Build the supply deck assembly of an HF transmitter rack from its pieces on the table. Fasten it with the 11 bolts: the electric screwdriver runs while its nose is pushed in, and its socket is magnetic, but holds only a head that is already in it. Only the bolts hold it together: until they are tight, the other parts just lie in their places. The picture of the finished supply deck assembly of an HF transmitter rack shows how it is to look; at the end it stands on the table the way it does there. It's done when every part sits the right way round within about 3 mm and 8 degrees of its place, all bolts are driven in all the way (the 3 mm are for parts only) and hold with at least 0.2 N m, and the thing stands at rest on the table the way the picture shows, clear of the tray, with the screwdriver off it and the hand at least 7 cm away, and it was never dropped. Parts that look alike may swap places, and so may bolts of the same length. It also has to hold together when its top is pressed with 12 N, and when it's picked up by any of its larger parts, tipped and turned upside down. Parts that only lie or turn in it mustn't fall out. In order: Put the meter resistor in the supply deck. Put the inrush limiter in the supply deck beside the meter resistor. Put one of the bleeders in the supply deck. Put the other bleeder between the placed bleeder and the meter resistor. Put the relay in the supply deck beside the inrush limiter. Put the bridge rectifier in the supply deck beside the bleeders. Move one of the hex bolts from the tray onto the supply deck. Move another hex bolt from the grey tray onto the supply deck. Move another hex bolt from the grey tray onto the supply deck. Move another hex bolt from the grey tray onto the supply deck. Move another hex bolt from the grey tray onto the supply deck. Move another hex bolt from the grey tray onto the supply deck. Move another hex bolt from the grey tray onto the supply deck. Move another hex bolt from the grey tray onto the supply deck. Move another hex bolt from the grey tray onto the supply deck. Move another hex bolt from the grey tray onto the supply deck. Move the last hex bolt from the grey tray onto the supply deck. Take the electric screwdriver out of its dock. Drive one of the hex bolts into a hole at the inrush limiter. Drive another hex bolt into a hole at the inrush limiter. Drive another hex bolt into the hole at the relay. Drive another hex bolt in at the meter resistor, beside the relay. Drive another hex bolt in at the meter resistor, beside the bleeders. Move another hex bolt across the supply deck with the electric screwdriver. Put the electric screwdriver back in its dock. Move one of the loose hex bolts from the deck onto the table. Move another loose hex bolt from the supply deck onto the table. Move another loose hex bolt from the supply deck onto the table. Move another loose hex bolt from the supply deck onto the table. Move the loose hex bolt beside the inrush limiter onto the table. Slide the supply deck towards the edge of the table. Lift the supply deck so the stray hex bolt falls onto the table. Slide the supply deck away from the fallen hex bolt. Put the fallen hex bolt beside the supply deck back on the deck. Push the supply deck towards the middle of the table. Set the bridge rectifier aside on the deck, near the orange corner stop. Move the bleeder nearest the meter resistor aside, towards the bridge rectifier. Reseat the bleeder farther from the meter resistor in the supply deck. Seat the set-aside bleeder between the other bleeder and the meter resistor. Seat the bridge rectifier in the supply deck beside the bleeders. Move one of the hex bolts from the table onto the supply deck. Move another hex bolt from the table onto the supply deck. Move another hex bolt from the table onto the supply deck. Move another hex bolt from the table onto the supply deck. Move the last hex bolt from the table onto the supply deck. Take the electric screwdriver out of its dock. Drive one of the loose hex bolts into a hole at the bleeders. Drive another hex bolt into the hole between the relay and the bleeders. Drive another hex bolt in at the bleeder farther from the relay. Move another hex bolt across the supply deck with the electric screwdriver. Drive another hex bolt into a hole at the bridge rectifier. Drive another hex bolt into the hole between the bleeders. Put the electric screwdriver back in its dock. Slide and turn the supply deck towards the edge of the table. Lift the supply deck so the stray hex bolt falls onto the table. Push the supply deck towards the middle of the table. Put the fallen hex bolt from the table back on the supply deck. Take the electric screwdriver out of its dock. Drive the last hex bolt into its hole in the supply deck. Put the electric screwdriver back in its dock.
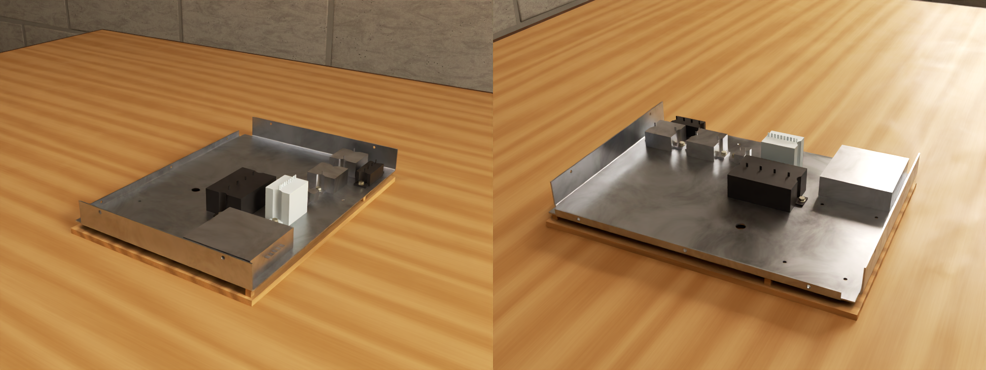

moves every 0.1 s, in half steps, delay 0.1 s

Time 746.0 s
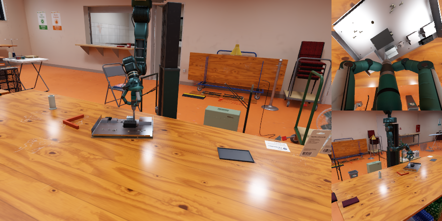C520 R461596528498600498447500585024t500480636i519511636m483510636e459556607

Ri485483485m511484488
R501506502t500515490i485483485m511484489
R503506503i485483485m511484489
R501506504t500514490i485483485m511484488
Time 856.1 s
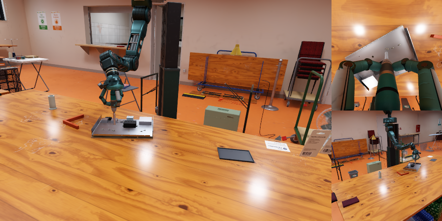C520 R440589498498600498443500582024t500479636i518511636m484509636e448544576

R498524491i484484485m514486486
R498520494i484484485m514486486
R500514497i484484485m514486486
R500508500i484484485m514486486
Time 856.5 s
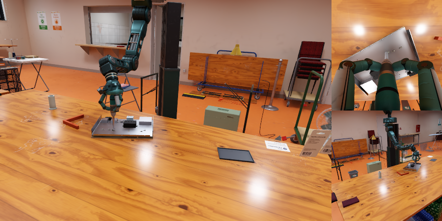C520 R439595496498600498443500582024t500479636i518511636m484509636e448543575

R503504500i484484485m514486486
R504502502i484484485m514486486
R506500501i484484485m514486486
Ri484484485m514486486
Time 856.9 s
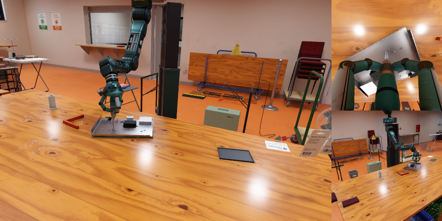C520 R440596496498600498443501582024t500479636i518511636m484509636e448543575

R503500500i484484485m514486486
Ri484484485m514486486
Ri484484485m514486486
Ri484484485m514486486
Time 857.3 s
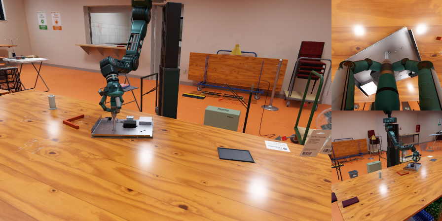C520 R440596496498600498443500582024t500479636i518511636m484509636e448543575

Ri484484486m514486487
Ri484484486m514486487
Ri484484485m514486486
Ri484484485m514486486
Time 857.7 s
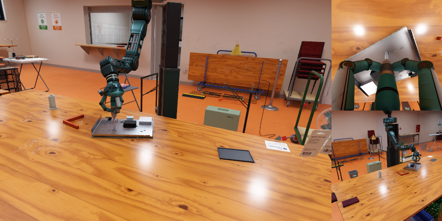C520 R440596496498600498443500582024t500479636i518511636m484509636e448543575

Ri484484485m514486486
Ri484484485m514486486
R503500500i484484485m514486486
R507500502500496500500i484484485m514486486
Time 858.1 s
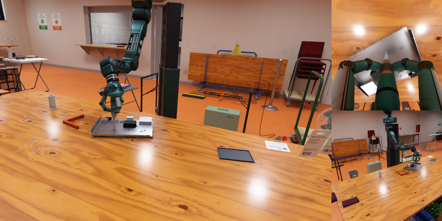C520 R440596496498600498443500582024t500479636i518511636m484509636e448543575

R511500504500492500500i484484486m514486487
R517500504500488500500i484484485m514486486
R524498504500484500500i484484485m514486486
R529498504500480500500i484484485m514486486
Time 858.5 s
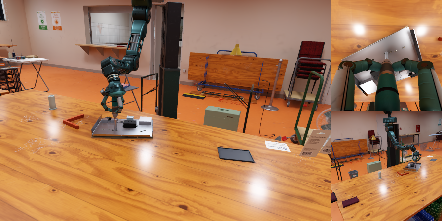C520 R442596497498600498439500579024t500479636i518511636m484509636e449543576

R532498504502480499500i484484485m514486486
R532498504502482499500i484484485m514486486
R532498504500486500500i484484485m514486486
R528500503500490500500i484484485m514486486
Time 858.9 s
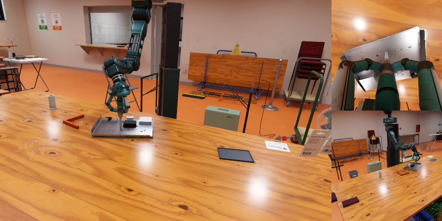C520 R449596498498600498428500570024t500479636i518511636m484509636e451544575

R523498502500494500500i484484485m514486486
R514498501i484484485m514486486
R506498501i484484485m514486486
R503498500i484484485m514486486
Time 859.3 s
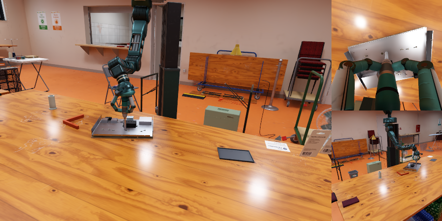C520 R454596498498600498425500566024t500479636i518511636m484509636e453544576

Ri484484485m514486486
Ri484484485m514486486
Ri484484485m514486486
Ri484484485m514486486
